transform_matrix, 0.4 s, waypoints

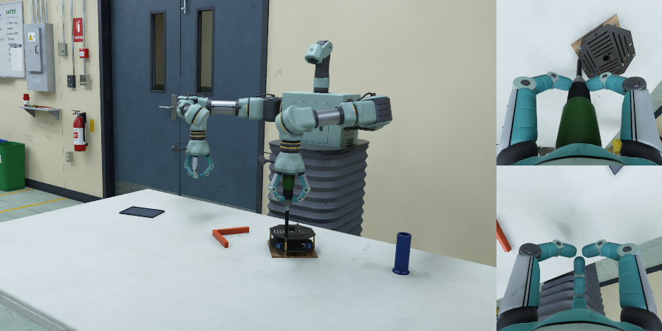R 442 -296 149, 0 1 -100, -87 -50 -1, 11, tips 0 -13 133, 12 7 132, -12 7 133. L 603 203 176, 1 0 -100, -78 -62 0, 23, tips 0 19 131, 17 -9 132, -18 -9 132. Base. Camera 1805 903 538, -80 -57 -18, -58 81 3
right matrix: 0.501 -0.865 0.002 0.442 -0.865 -0.501 0.011 -0.296 -0.009 -0.007 -1.000 0.149; gripper: 0.011; thumb: 0.000 -0.013 0.133; index: 0.012 0.007 0.132; middle: -0.012 0.007 0.133
left matrix: 0.620 -0.785 0.006 0.603 -0.785 -0.620 -0.004 0.203 0.007 -0.003 -1.000 0.176; gripper: 0.023; thumb: 0.000 0.019 0.131; index: 0.017 -0.009 0.132; middle: -0.018 -0.009 0.132
base: 0.000 0.000 0.000

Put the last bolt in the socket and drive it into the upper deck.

right matrix: 0.500 -0.866 0.002 0.442 -0.866 -0.500 0.012 -0.296 -0.009 -0.008 -1.000 0.149; thumb: 0.000 -0.013 0.132
left matrix: 0.619 -0.785 0.003 0.603 -0.785 -0.619 -0.006 0.202 0.007 0.001 -1.000 0.169; gripper: 0.009; thumb: 0.000 0.004 0.121; index: -0.006 0.003 0.112; middle: 0.007 0.003 0.111
